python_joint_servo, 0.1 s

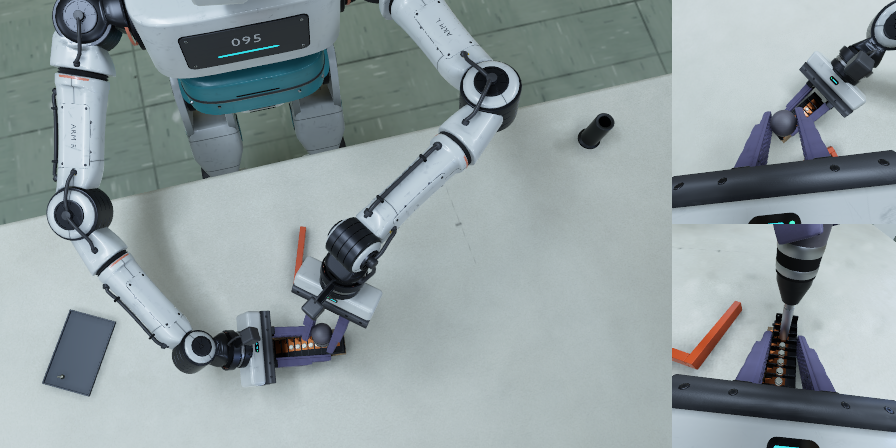R joints 65 20 -81 51 129 -52 100, 601 15 28, 8 83 -56, 99 -11 -1, 38. L joints 100 21 -98 81 90 -62 23, 604 15 176, 35 -27 -90, -63 -78 -1, 35. Torso joints 308. Base. Camera 727 7 1278, -27 7 -96, 22 97 1
right.servo_j([1.142, 0.356, -1.411, 0.889, 2.259, -0.905, 1.737])
right.gripper.move(0.038)
left.servo_j([1.746, 0.362, -1.719, 1.409, 1.564, -1.089, 0.394])
left.gripper.move(0.035)
torso.move(0.308)
base.move(0.000, 0.000, 0.000)

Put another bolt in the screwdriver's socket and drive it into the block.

right.servo_j([1.142, 0.357, -1.411, 0.893, 2.257, -0.902, 1.737])
right.gripper.move(0.029)
left.servo_j([1.738, 0.363, -1.722, 1.407, 1.565, -1.085, 0.392])
left.gripper.move(0.026)
